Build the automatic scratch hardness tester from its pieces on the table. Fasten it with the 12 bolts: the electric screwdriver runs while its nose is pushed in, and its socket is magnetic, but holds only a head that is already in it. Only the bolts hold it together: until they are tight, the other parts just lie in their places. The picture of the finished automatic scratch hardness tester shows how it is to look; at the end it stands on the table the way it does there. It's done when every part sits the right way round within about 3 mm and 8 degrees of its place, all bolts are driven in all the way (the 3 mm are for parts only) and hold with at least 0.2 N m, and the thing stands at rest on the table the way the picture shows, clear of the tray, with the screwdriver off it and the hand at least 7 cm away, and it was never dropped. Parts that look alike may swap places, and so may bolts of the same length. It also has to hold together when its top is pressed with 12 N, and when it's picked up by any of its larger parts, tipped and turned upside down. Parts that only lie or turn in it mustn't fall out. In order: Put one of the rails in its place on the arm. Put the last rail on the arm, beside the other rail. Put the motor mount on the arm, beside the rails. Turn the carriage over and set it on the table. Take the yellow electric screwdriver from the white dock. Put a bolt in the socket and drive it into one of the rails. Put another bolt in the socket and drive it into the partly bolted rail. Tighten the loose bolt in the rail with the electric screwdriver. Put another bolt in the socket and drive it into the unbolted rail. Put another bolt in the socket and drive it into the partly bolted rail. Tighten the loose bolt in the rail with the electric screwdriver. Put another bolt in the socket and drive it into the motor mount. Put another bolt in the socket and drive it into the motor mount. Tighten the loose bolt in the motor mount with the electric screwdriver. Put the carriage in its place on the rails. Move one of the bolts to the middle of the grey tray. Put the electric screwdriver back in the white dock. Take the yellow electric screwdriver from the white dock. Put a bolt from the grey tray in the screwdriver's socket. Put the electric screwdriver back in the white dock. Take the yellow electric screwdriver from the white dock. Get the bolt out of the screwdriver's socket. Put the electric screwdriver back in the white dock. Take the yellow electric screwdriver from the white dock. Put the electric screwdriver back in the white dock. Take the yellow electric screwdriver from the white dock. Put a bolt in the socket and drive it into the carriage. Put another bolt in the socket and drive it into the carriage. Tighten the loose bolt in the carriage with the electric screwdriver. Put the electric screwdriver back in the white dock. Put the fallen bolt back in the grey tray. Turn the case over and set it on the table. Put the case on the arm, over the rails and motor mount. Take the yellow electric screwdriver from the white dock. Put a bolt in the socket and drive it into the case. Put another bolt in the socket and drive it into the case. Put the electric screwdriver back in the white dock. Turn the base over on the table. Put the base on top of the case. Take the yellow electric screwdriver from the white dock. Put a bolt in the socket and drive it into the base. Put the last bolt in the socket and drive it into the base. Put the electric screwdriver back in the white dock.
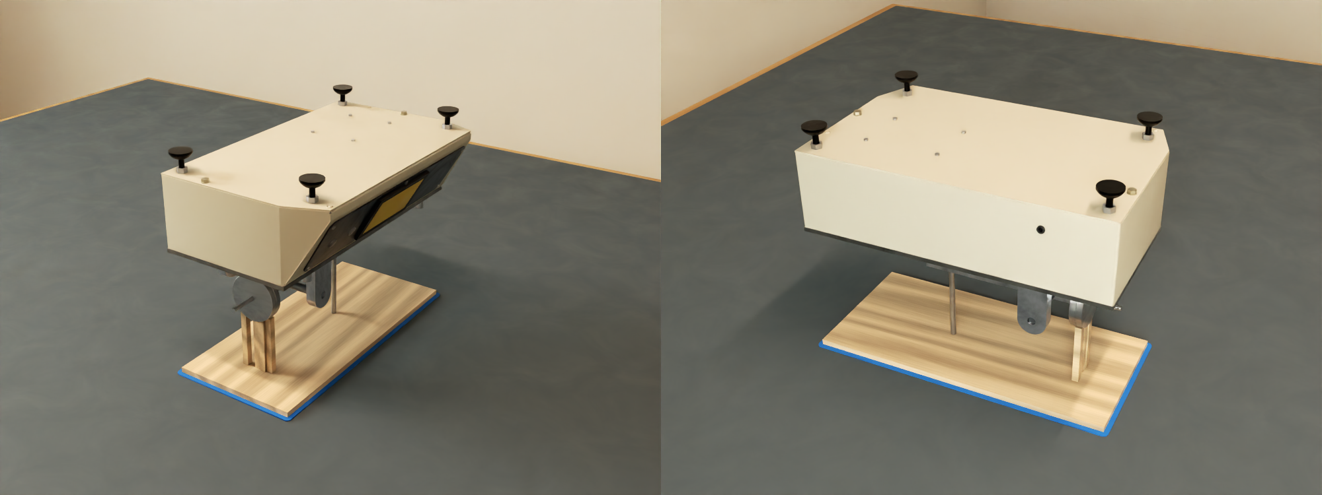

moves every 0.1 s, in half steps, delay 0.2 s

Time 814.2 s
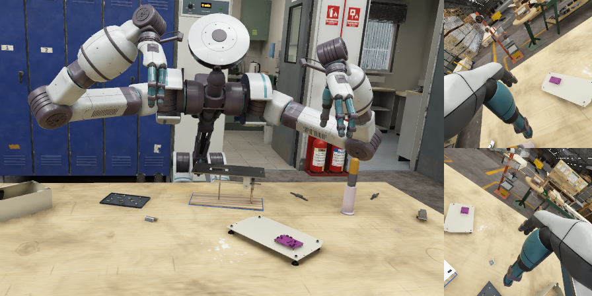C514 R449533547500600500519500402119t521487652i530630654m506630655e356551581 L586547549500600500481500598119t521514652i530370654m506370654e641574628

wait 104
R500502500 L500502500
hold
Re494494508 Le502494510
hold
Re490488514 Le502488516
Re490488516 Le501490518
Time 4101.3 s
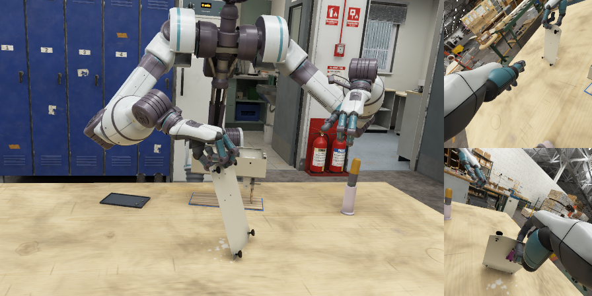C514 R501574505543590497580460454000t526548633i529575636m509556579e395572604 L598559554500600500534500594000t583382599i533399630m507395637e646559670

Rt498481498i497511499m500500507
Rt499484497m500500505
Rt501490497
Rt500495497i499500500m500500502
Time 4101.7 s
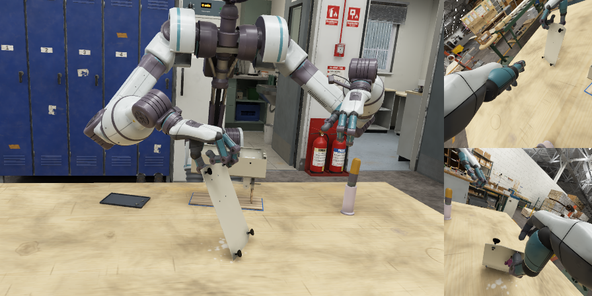C514 R501574505543590497580460454028t524523633i526588635m509554590e395572604 L598559554500600500534500594000t583382599i533399630m507395637e646559670

Rt500499497i500499500
Rt500501499
hold
Rt501503499
Rt501503498
Rt502505498
Rt502505499
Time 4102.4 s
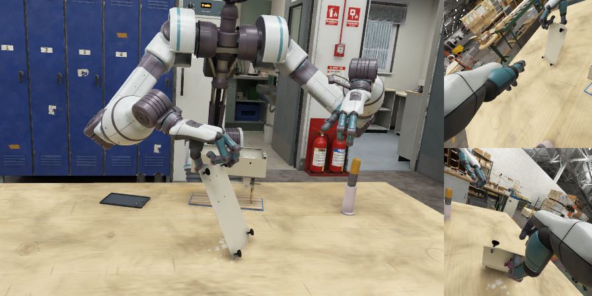C514 R501574505544590497580460454031t525520632i525589635m509554593e395572604 L598559554500600500534500594000t583382599i533399630m507395637e646559670

Rt502505499
Rt502504499
Rt502503500
hold
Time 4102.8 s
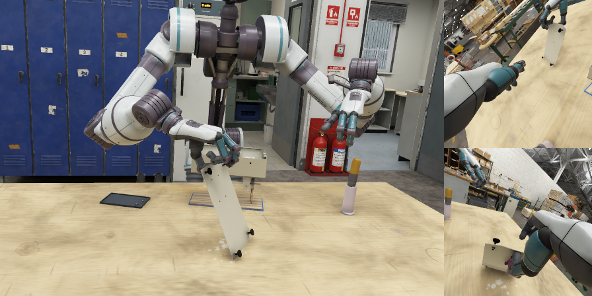C514 R501574505544590497580460454025t527526630i525589635m509554593e395572604 L598559554500600500534500594000t583382599i533399630m507395637e646559670

Rt500501501
R500502500498498502500t499500501
R498508502498494502500t498500502
R493520505497490504500t498500501
R486530508495484507500t498500501
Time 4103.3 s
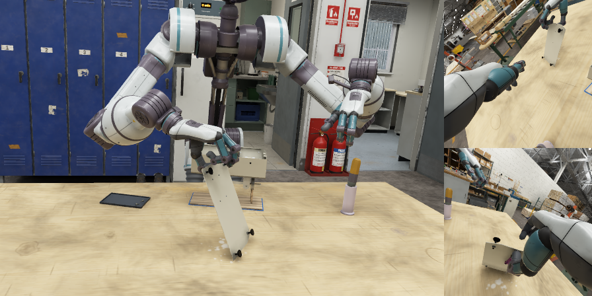C514 R501574505543590497580460455023t528528631i525589635m509554593e395571603 L598559554500600500534500594000t583382599i533399630m507395637e646559670

R482534511495484507500t498499501
R476534512497488506500
R471536513499492504500t498500501
R472536511
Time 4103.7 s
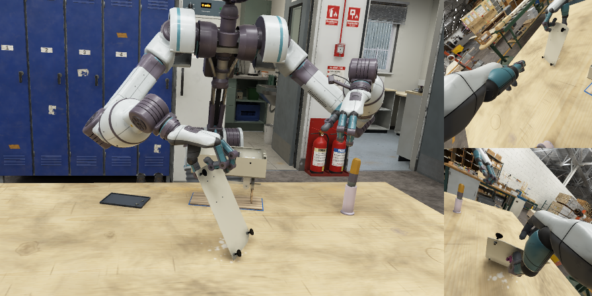C514 R498579507540592498585462465023t526528633i525589635m509554593e393571604 L598559554500600500534500594000t583382599i533399630m507395637e646559670

R472538509
R472540507
R474542508
R478544508
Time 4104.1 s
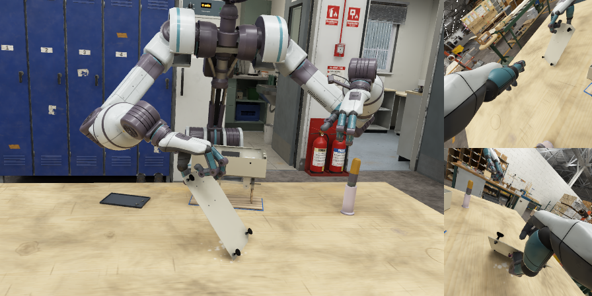C514 R492585510538592499587463468023t525528632i525589635m509554593e389571608 L598559554500600500534500594000t583382599i533399630m507395637e646559670

R480544509t498500501
R481542507
R479540506
R479538506
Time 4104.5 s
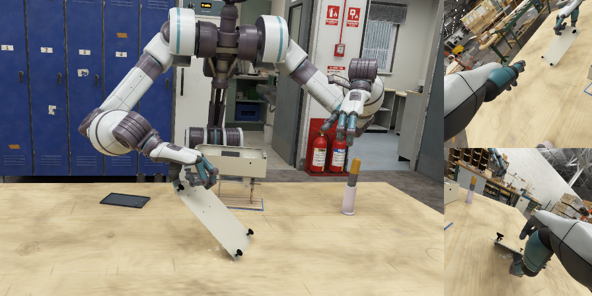C514 R486594512538592499587463468024t524527633i525589635m509554593e387573613 L598559554500600500534500594000t583382599i533399630m507395637e646559670

R480540509t500501500
R481540507500500500500
R481542505t501501499
R485544505
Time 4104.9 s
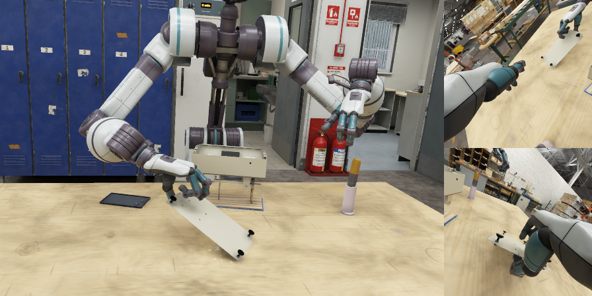C514 R482602514539592499587463468024t523527634i525589635m509554593e385575618 L598559554500600500534500594000t583382599i533399630m507395637e646559670

R487542504
R487544504t501502499
R491542503
R494540501
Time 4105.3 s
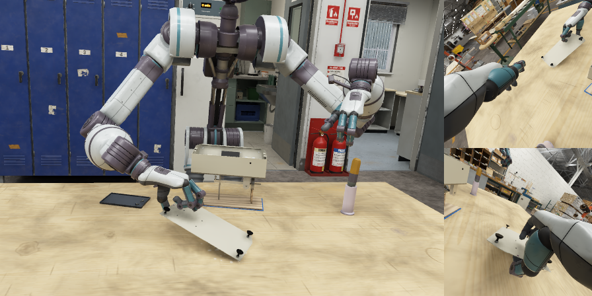C514 R478612515539592499587463468024t524527633i525589635m509554593e386577621 L598559554500600500534500594000t583382599i533399630m507395637e646559670

R496534501
R498528502
R500518502
R500512502
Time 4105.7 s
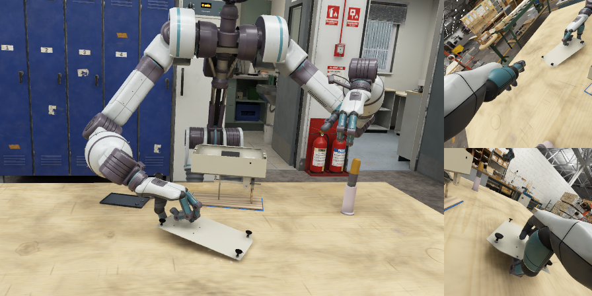C514 R476620515539592499587463468024t524527633i525589635m509554593e387579623 L598559554500600500534500594000t583382599i533399630m507395637e646559670

R498506502
hold
hold
Rt500501500
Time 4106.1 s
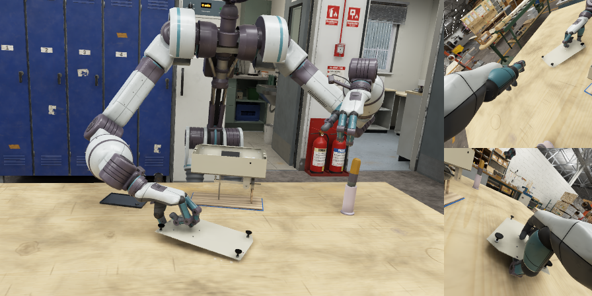C514 R476624515539592499587463468024t524527633i525589635m509554593e388580624 L598559554500600500534500594000t583382599i533399630m507395637e646559670

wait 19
Rt500502499
hold
hold
Rt500501499
hold
hold
hold
hold
hold
hold
hold
hold
hold
hold
hold
Rt500501500
Rt500500501
hold
hold
Rt500501499
hold
hold
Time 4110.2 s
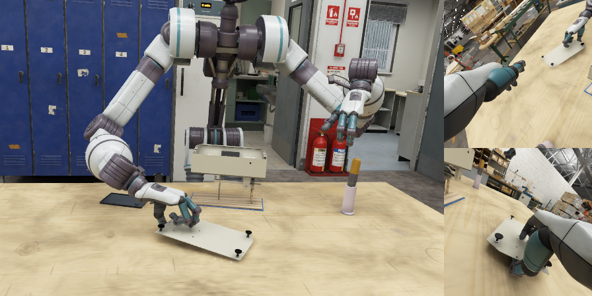C514 R476624515539592499587463468024t524527634i525589635m509554593e388579624 L598559554500600500534500594000t583382599i533399630m507395637e646559670

hold
Rt500502499
hold
hold
hold
Rt500501499
hold
hold
hold
hold
Rt501501499
hold
hold
hold
hold
hold
Rt499500500
hold
hold
hold
hold
hold
hold
hold
hold
hold
hold
hold
hold
Rt501500500
hold
hold
hold
hold
hold
Rt500501500
hold
hold
hold
Rt500501499
hold
hold
hold
hold
hold
hold
hold
Rt500502499
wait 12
Rt499501500
hold
hold
hold
Rt500501499
hold
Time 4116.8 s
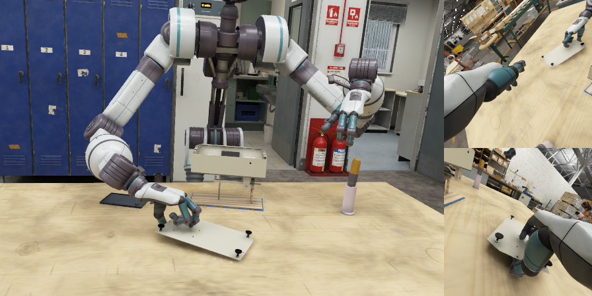C514 R476624515539592499587463468023t524528633i525589635m509554593e388580624 L598559554500600500534500594000t583382599i533399630m507395637e646559670

Rt501501499
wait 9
R498500500
R496500501t501500500
R491498503
R487498504
R485498505
R485498505t499500500
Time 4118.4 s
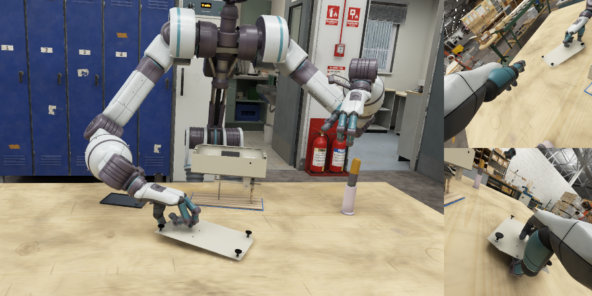C514 R475624516539592499587463468024t525528633i525589635m509554593e387579624 L598559554500600500534500594000t583382599i533399630m507395637e646559670

R485498505
R484498507
R484498507
R487498506501500504500t500501499
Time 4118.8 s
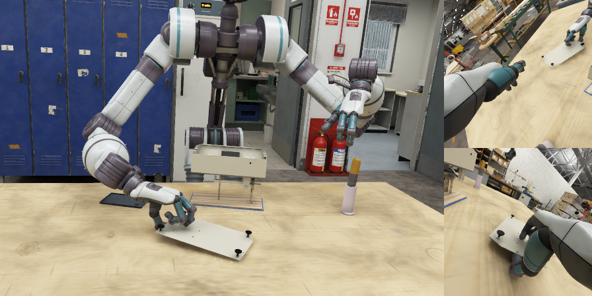C514 R472624517539592499587463468024t524527634i525589635m509554593e386579626 L598559554500600500534500594000t583382599i533399630m507395637e646559670

R487500506503500507500
R487502504503500507500
R487504506503500507500
R487502506503500507500
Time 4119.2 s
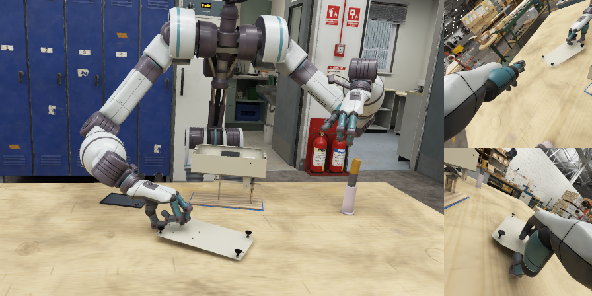C514 R469623518537593499588465467024t524528633i525589635m509554593e383578627 L598559554500600500534500594000t583382599i533399630m507395637e646559670

R484502507
R484502507
R485502505
R487500504
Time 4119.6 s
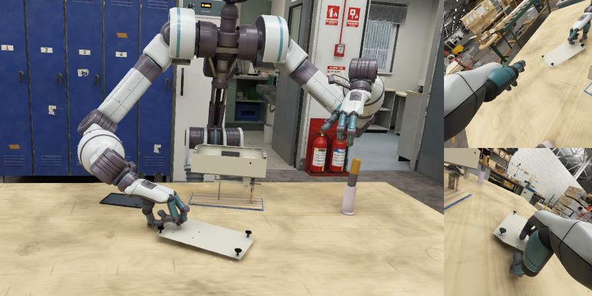C514 R466624519533594501589469467023t524528633i525589635m509554593e381576627 L598559554500600500534500594000t583382599i533399630m507395637e646559670

R489500502
R494500501
R496500501
hold
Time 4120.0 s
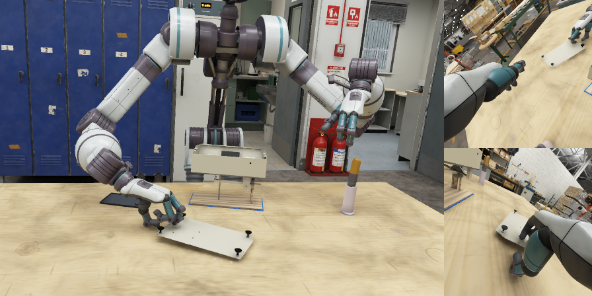C514 R463624520533594501589469467023t524528633i525589635m509554593e379575628 L598559554500600500534500594000t583382599i533399630m507395637e646559670

hold
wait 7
R500494500
R500484500
R502466498
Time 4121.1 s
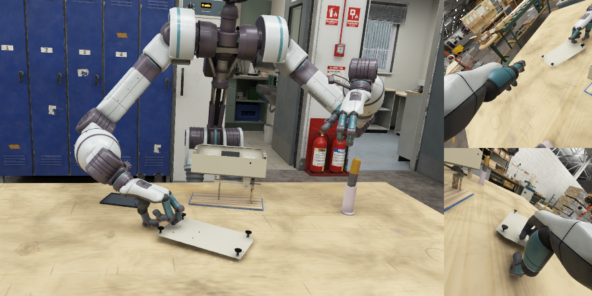C514 R463624520533594501589469467023t524528633i525589635m509554593e379575629 L598559554500600500534500594000t583382599i533399630m507395637e646559670

R509446495
R517430493
R528424489
R531432487
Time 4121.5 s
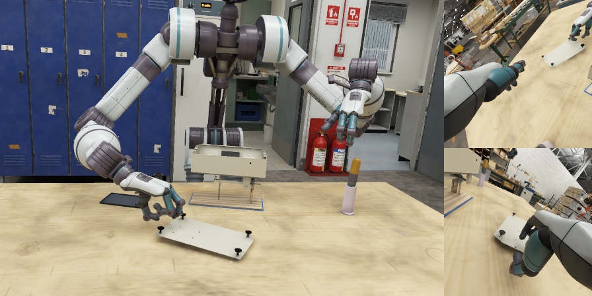C514 R463618520533594501589469467023t524528633i525589635m509554593e377574628 L598559554500600500534500594000t583382599i533399630m507395637e646559670

R524450490
R515470495
R507488497
hold
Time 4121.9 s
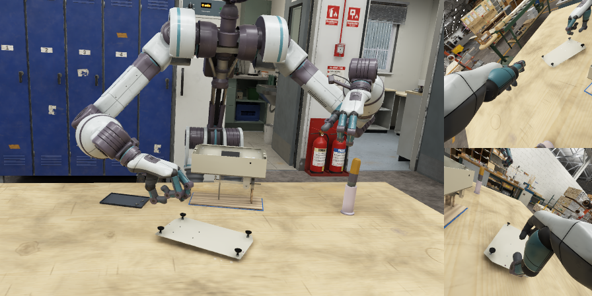C514 R469604518533595501589470467023t524528633i525589635m509554593e377571622 L598559554500600500534500594000t583382599i533399630m507395637e646559670

hold
hold
hold
hold
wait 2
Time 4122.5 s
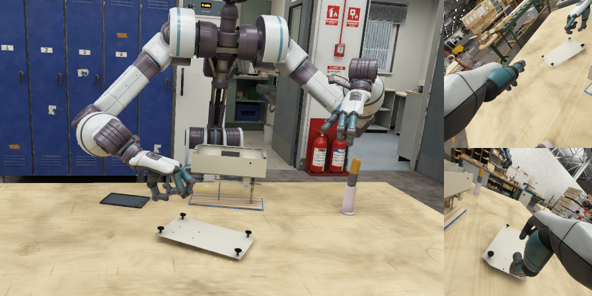C514 R470602518533594501589469467023t524528633i525589635m509554593e377571622 L598559554500600500534500594000t583382599i533399630m507395637e646559670

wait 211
Lt502501501i500500502
Lt512519513i500495512m500498503
Lt511556536i500480521m501494507
Lt482592551i500475520m502482514
Lt433611541i501474509m502482512
Lt429583521i500492504m501487508
Lt456544502i500502502m501493503
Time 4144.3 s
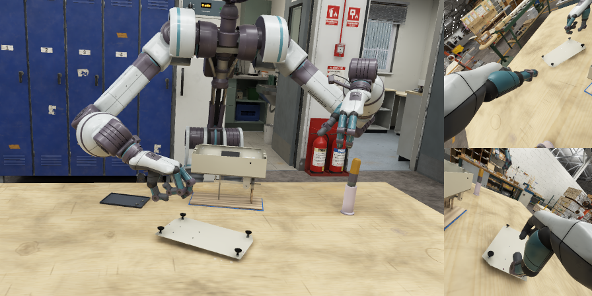C514 R470602518533594501589469467023t524528633i525589635m509554593e377571622 L598559554500600500534500594026t594430632i534380650m508387645e646559670

Lt482517496i500503501m500495502
Lt493506498
hold
hold
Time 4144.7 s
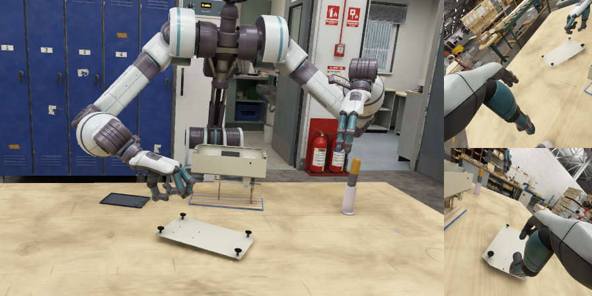C514 R470602518533594501589469467023t524528633i525589635m509554593e377571622 L598559554500600500534500594119t527511653i534373654m509372654e646559670

Li500499500
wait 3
Rt500499502i500501503m500500501
Rt501493510i500509512m499501514
Rt501479519i503525519m498515539
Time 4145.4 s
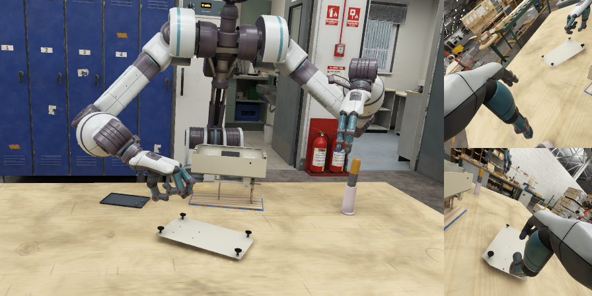C514 R470602518533594501589469467023t524528633i525589635m509554593e377571622 L598559554500600500534500594119t522514652i534370653m509370654e646559670

Rt501470518i503534515m499550557
Rt498468509i506529506m501566547
Rt498479501i507515500m502555522
Rt497490499i506505499m502533503
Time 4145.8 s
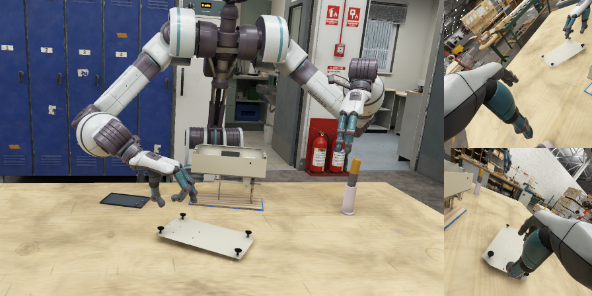C514 R470602518533594501589469467077t525503653i527620655m507581644e377571622 L598559554500600500534500594119t522514652i534370653m509370654e646559670

Rt498495499m501515499
hold
Ri500501500
Rm500501500
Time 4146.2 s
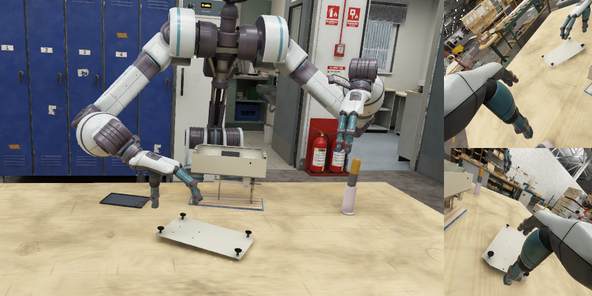C514 R470602518533594501589469467119t522487652i534629654m509628654e377571622 L598559554500600500534500594119t522514652i534370653m509370654e646559670

hold
hold
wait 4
R498500498500500502500t500506501i500498501m500497500 L496502497t500498501i500506501m500503500
R495500493501506508500t500510501i500494501m500494500 L485510491500502500500t500494501i500509501m500506500
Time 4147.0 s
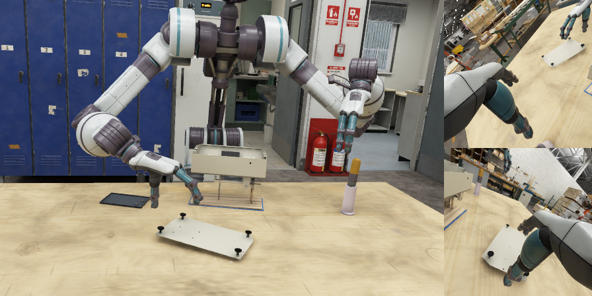C514 R470602518533594501589469467119t521487652i534630654m509630654e377571622 L598559554500600500534500594119t522514652i534370653m509370654e646559670

R489504482502514514500t500512501i500491501m500491500 L470520485500506500500t500491501i500511501m500509500
R481506468502524525500t500511500i500490500m500490500 L450534475500510500500t499489501i500511500m500510500
R477506457502530533500t500511500i500490500m500489500 L431546464500514500500t500489501i500511500m500511500
R475506455504532533500t500511500i500490500m500489500 L420552456500514500500i500511500m500511500
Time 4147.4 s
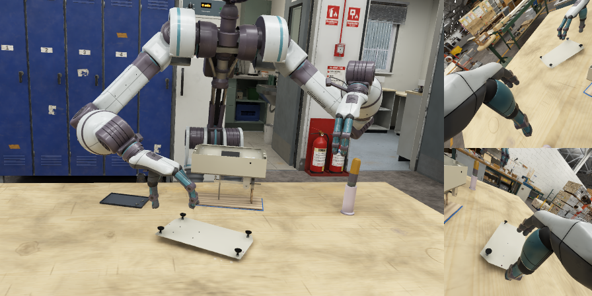C514 R468603515526597500589476460104t522498653i533622655m509623654e376569620 L594562552500600500537500593109t522508653i534381655m509377654e644561668

R478508462503530529500t500511500i500490500m500489500 L419554453500516500500t500496499i500511500m500511500
R484506473502522521500t500511500i500489500m500489500 L416556457498516500500t499498498i500511500m500511500
R493504484502512513500t500512500i500489500m500489500 L416556459498516502500t499495499i500511500m500511500
Rt500510500i500489500m500488500 L418554457498514502500t500492500i500511500m500512500e443534455
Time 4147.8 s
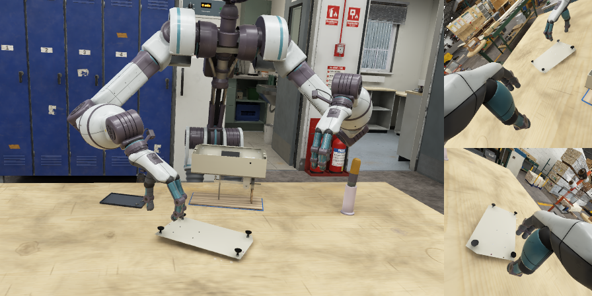C514 R462605506504600500581497441078t522511653i533609655m509609654e377565614 L578574542500600501547499588085t522498654i534395655m509391654e636567657

R498500500t500509500i500489500m500488500 L420554456498516500500t500490500i500511500m500512500
Rt500508500i500489500m500488500 L421554454498516500500t500489500i500511500m501512500
Rt500508500i500489500m500490500 L423552454498516502500t500489500i500505500m501510500
Rt500502500i500498500m500498500 L420554458500516502500t500490500i500504500m500505500
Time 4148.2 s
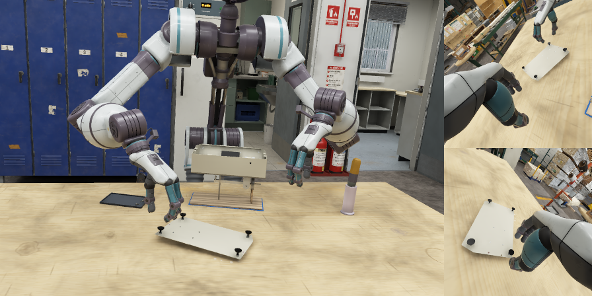C514 R461605505500600501579500439052t522523653i533595655m509594654e378565612 L560585533500600500557499582062t521489654i534408655m509405654e624573647

Rt501510498i500494499m500495499 L420554458500514500500t500489500m500503500
Rt501519496i499490498m500491497 L418554457498514500500t500494500i500501500m500501500
R500500500t501520495i499489498m500489497 L418552455498516502500t501494499i499504499m500505499
Rt499494501i500502500m500502501 L420552458498516502500t501486497i499508498m499509498
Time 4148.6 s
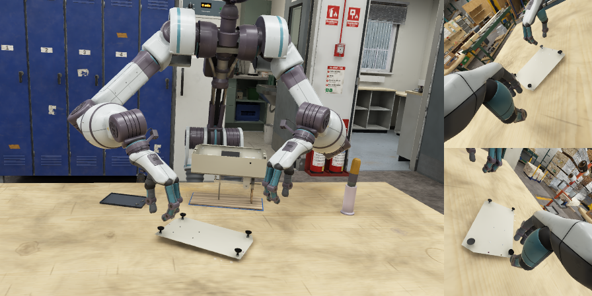C514 R461605505500600501579500439036t522531652i533587654m509587654e377565612 L543597524500600501565499576043t521476654i534414655m509413654e613577637

Rt499487503i501506501m500506502 L427548463498512500500t502481496i499510498m499510497
L446536472498508500500t501486497i500506499m500506498
Rm500502501 L465520482498506502500t499506502i501493502m501493502
L485508493i501491502
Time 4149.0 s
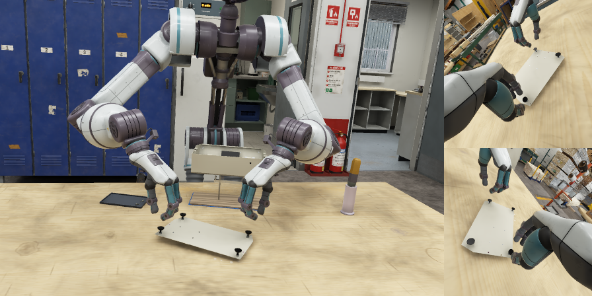C514 R461605505500600501579500439032t521533652i533585654m509585654e378565612 L527607515500600501573499568018t523461651i533422653m508422652e601578628

hold
hold
Lt500502500
hold
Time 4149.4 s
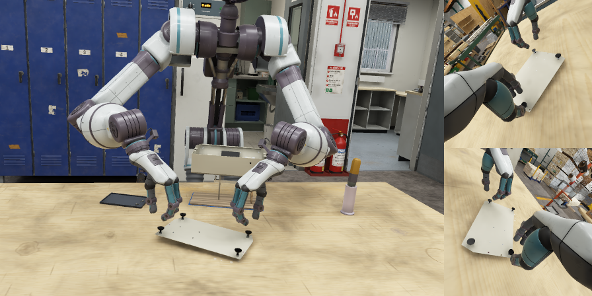C514 R461605505500600501579500439036t521530653i534586654m509587655e377565612 L524609514500600500574500567034t521469653i534414655m509414654e597579626

hold
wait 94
R500508500 L500508498
R502520500 L500520498
R502534500 L502532498
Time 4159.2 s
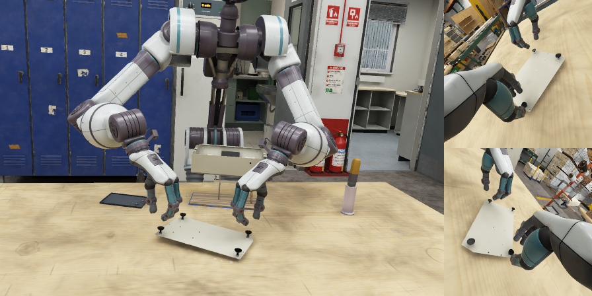C514 R461605505500600500579500439036t521530653i534586654m509587655e377565612 L524609514499600500574501567036t521470653i534414655m509414655e597579626

R502540498 L502538498
R502536498 L502536498
R500528500 L502532500
R498520500 L502520500
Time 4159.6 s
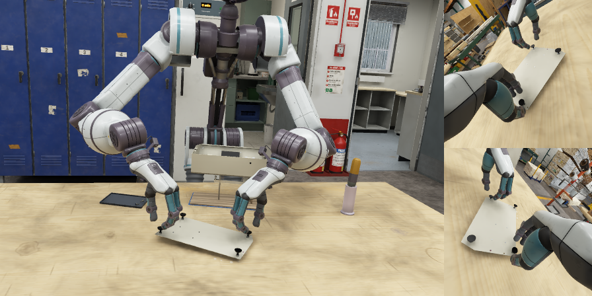C514 R462612505500600501579500439036t521530653i534586654m509586655e379567613 L524616513499600500574500567036t521470653i534414655m509414655e597580627

R498514500 L500514500
R500508500
hold
hold
